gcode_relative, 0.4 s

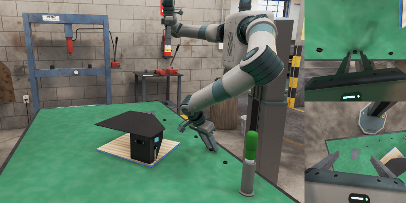R 438 -283 483, 0 0 -100, 0 100 0, 128. L 279 324 17, -47 -27 -84, 50 -87 0, 36. Base. Camera 579 1355 486, -2 -97 -24, -100 2 0

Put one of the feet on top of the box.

T2 G91 G1 X0.9 Y0.3 Z-1.2 A0.0 B0.1 C0.0 S29.0
